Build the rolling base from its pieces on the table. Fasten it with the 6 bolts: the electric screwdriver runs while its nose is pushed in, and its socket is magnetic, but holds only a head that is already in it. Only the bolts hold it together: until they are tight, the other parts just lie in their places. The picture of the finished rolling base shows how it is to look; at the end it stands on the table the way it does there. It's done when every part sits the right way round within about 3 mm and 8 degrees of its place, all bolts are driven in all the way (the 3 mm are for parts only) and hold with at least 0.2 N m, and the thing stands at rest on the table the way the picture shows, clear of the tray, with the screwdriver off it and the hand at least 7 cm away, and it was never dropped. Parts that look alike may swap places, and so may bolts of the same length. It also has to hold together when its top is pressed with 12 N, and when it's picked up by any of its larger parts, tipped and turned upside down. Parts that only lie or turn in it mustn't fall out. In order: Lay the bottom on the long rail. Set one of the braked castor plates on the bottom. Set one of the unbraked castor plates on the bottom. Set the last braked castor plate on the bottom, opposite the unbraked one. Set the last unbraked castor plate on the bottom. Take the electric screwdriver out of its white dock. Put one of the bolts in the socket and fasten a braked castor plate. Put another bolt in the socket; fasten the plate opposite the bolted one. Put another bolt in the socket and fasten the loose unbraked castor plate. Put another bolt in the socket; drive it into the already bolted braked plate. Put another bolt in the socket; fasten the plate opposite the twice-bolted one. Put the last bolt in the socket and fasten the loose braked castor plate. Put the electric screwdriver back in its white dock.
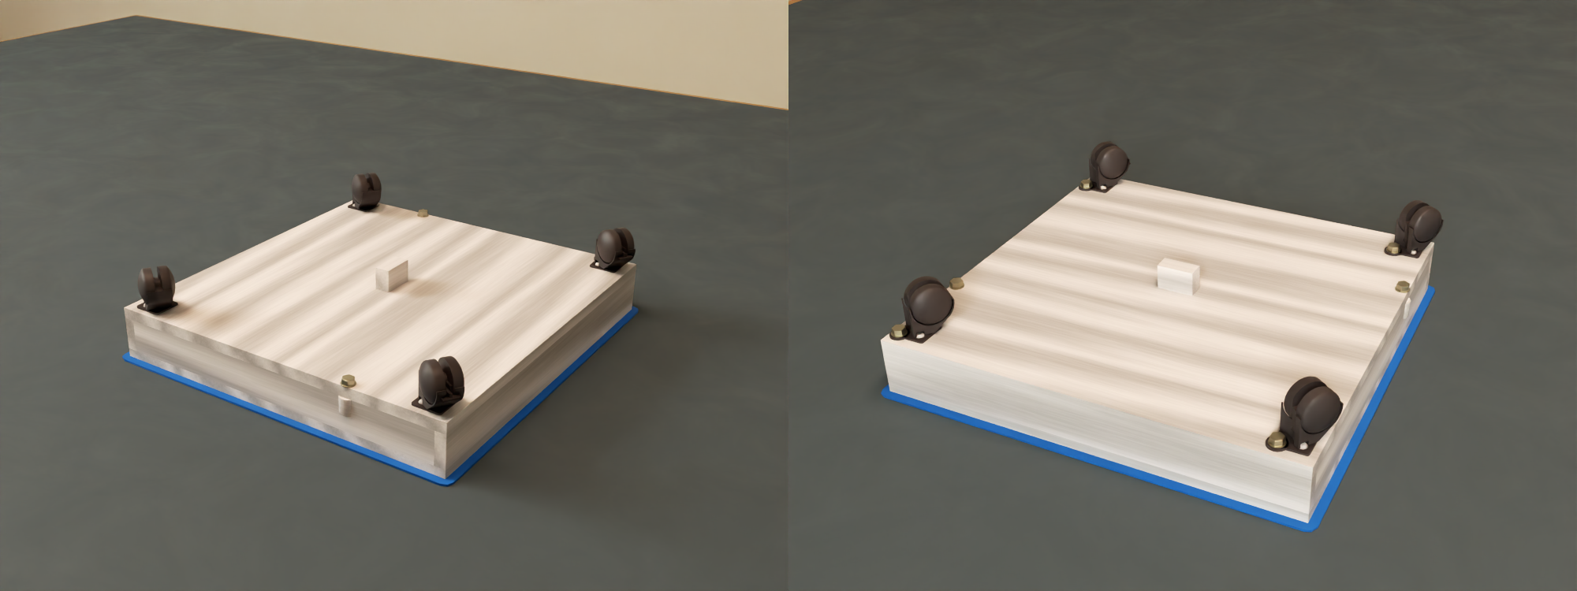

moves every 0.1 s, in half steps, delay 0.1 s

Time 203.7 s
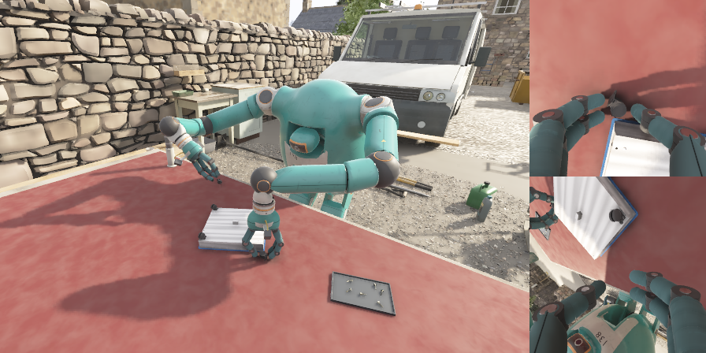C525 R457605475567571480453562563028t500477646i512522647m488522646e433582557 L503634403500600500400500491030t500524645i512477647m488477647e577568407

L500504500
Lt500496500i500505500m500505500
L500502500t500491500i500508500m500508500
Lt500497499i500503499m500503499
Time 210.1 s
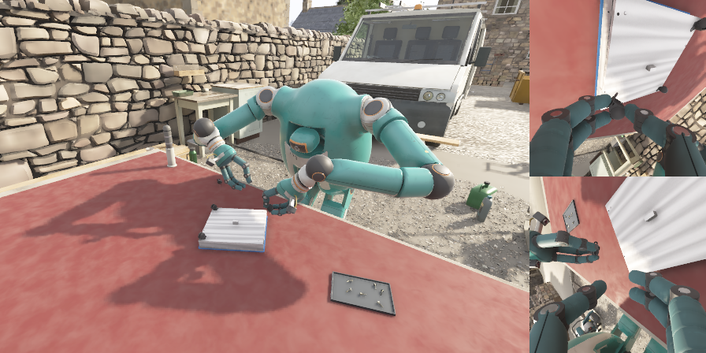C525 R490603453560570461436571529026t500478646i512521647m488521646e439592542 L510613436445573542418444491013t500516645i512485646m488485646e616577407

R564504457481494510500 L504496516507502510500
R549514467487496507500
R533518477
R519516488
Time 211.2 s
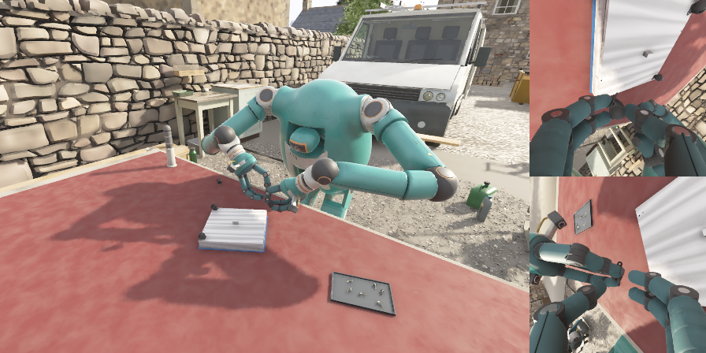C525 R502607444558569456431570519025t500478646i512520647m488520646e444596534 L510613438443569545420440490013t500516645i512485646m488485646e618579408

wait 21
R504502496
R509506492500502500500
R513512490
R514514489
R514516489
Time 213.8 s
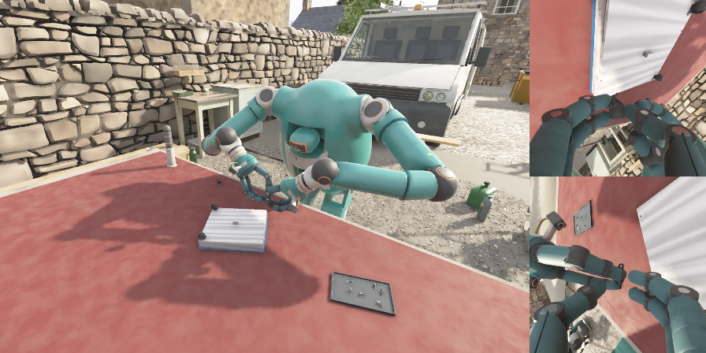C525 R505609442558569456432570520025t500478646i512520647m488520646e446597532 L510613438443569545420440490013t500516645i512485646m488485646e618579408

R514514489
R511514492
R510512493
R506508494
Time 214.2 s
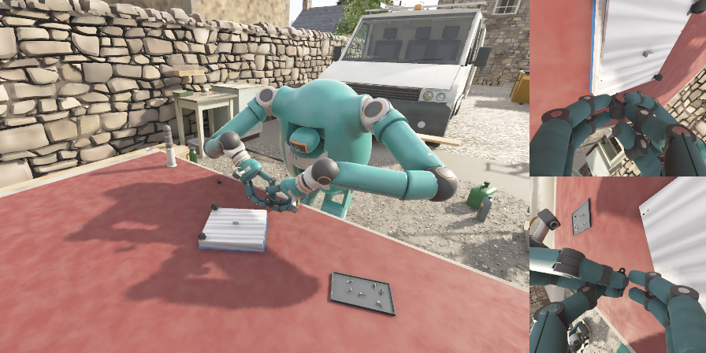C525 R507612440557569455432570520025t500478646i512520647m488520646e448599530 L510613438443569545420440490013t500515644i512485646m488485646e618579408

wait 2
R500500500
hold
Rt500505500i500495500m500496500
hold
Rt500505500i500495500m500496500
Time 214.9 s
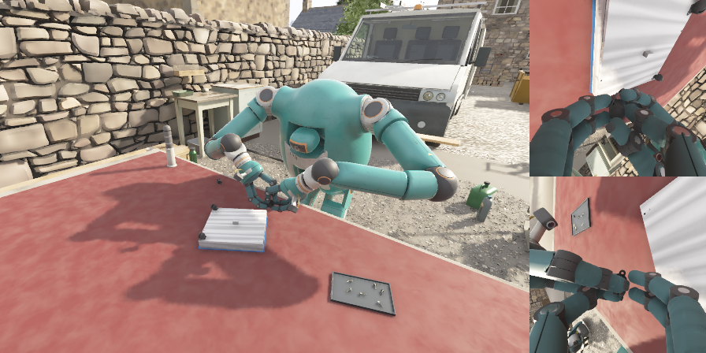C525 R508612440557569455431570520019t500481646i512518647m488518646e448599530 L510613438443569545420440490013t500515644i512485646m488485646e618579408

Rt500505500i500495500m500496500
Rt500505500i500495500m500496500
Rt500505500i500495500m500496500
Rt500501500i500499500m500498500
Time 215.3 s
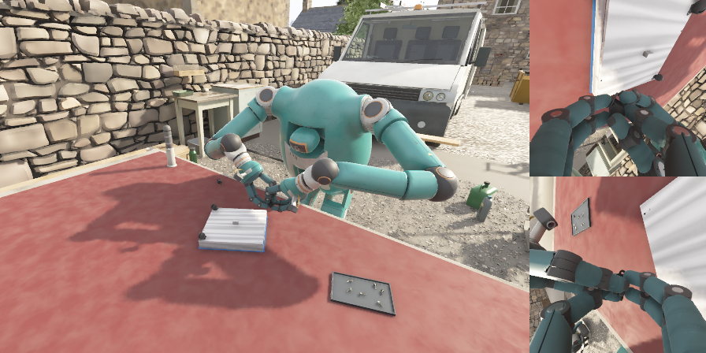C525 R508612440557569455431570520011t500485646i512514647m488515647e448599530 L510613438443569545420440490013t500515644i512485646m488485646e618579408

Rt500503498i500497498m500498499
Rt500507497i500495498m500496498
Rt500508496i500494497m500495497
Rt500508497m500494498
hold
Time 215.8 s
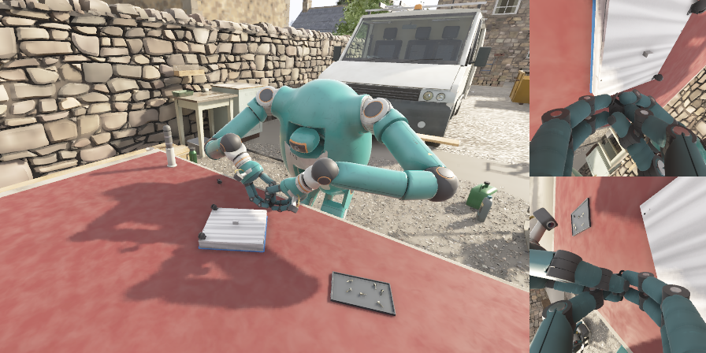C525 R508612440557569455431570520009t500487645i512512646m488514646e448599530 L510613438443569545420440490013t500516645i512485646m488485646e618579408

Ri500495499
hold
hold
Lt500494498i500506498m500504499
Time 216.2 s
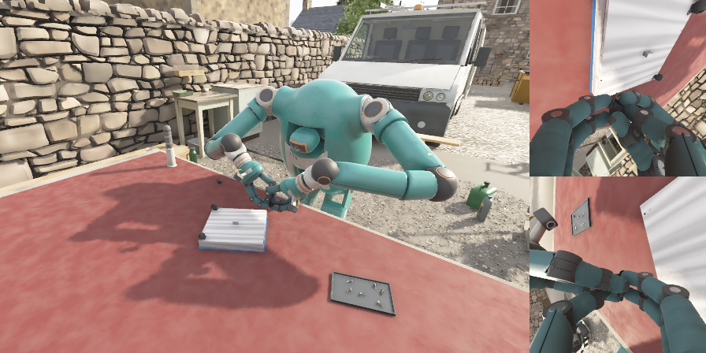C525 R508612440557569455431570520009t500487645i512512647m488514646e448599530 L510613438443569545420440490013t500516645i512485646m488485646e618579408

Lt500498499i500502499m500502499
Lt500501500i500499500m500499500
Lt500502500i500498500m500498500
Ri500496498 Lt500503500i500497500m500497500
Lt500504500i500496500m500496500
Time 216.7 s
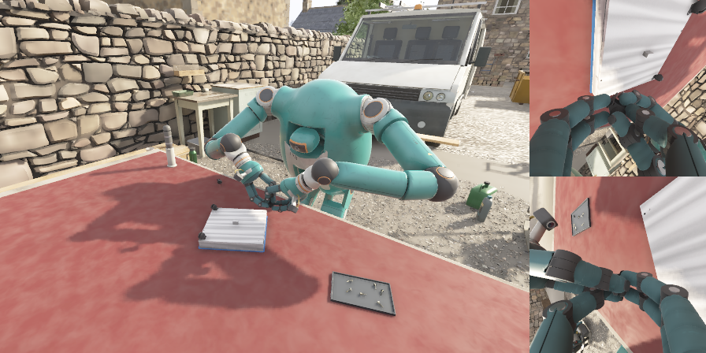C525 R508612440557569455431570520008t500487645i512511646m488515647e448599530 L510613438443569545420440490018t500518645i512482646m488483646e618579408

Rm500493498 Lt500506500i500495500m500495500
Ri500498499 Lt500506500m500495500
Ri500499500m500492497 Lt500505501m500496501
Lt500502501
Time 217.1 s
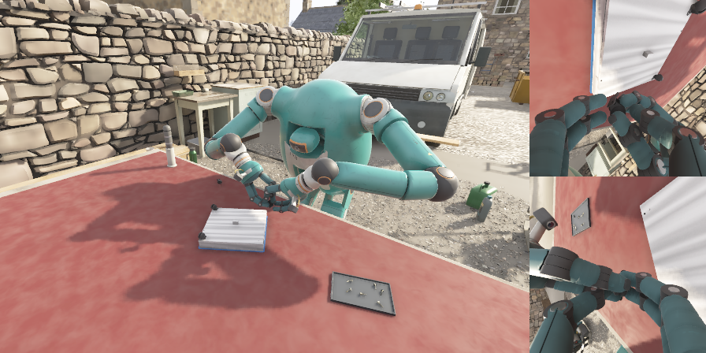C525 R508612440557569455432570520007t500488645i512510645m488515647e448599530 L510613438443569545420440490029t500525645i512478646m488478646e618579408

Li500499501
L504494496t500499500
L511486492i500499500
L520478486
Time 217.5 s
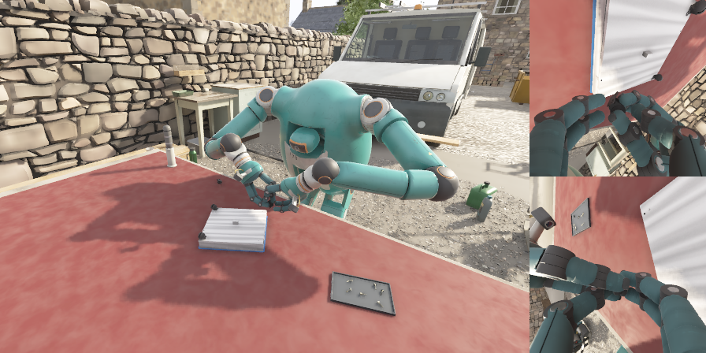C525 R508612440557569455432570520007t500488645i512510646m488515647e448599530 L511611437443569545420440490030t500524646i512477647m488477647e619578407

L524472482
L523474483
L516480488
L509490494
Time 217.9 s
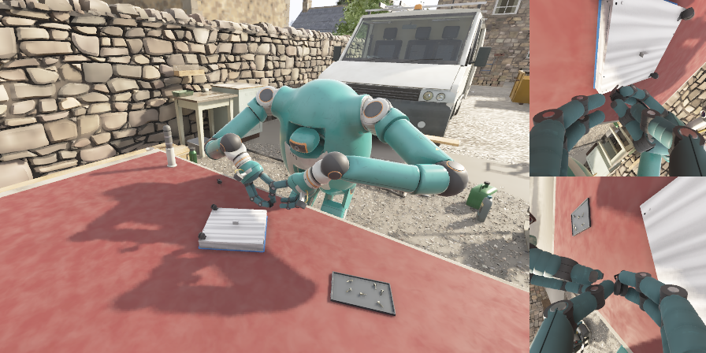C525 R508612440557569455432570520007t500488645i512510646m488515647e448599530 L516606434443569544420440490030t500524645i512477646m488477647e624574407

Ri500501500m500491497
L500500500
hold
Rt500505498
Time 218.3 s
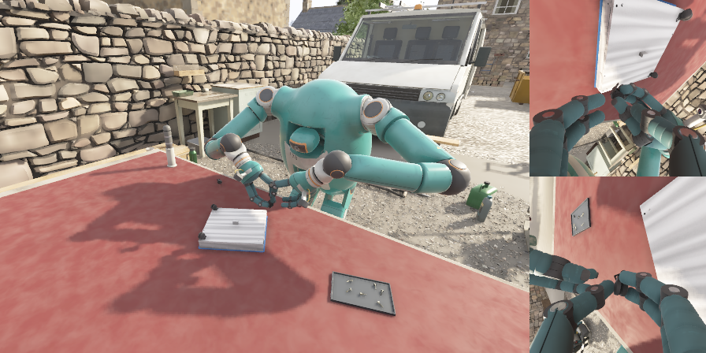C525 R508612440557569455431570520007t500488645i512510646m488515647e448599530 L516606434443569545420440490030t500524645i512477646m488477647e624573407

Rm500491496
hold
hold
hold
hold
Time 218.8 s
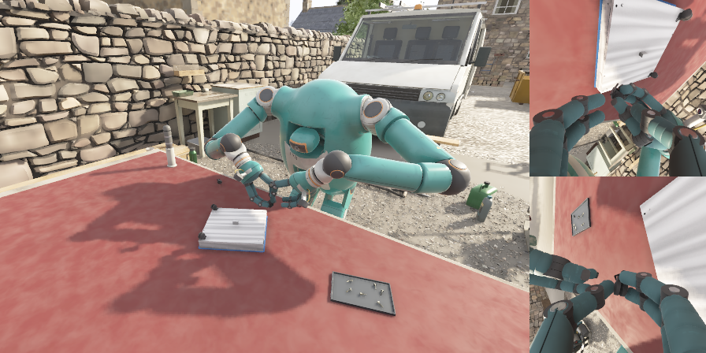C525 R508612440557569455431570520007t500488645i512510645m488515646e448599530 L516606434443569545420440490030t500524645i512477646m488477647e624573407

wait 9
Ri500501501
hold
hold
hold
hold
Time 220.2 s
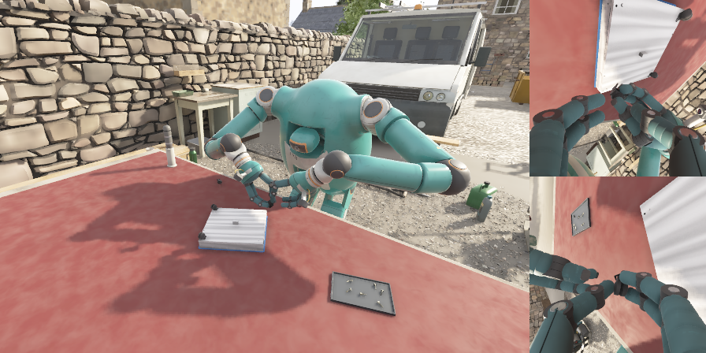C525 R508612440557569455431570520007t500488645i512510646m488515646e448599530 L516606434443569545420440490030t500524645i512477646m488477647e624573407

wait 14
L501500499499500499500
R500500497497496503500 L507500496496502496500
R500502494493488510500 L516502490490502490500
R499502490488480520500 L527506482482504481500
R496502487484472527500 L539506474474506475500
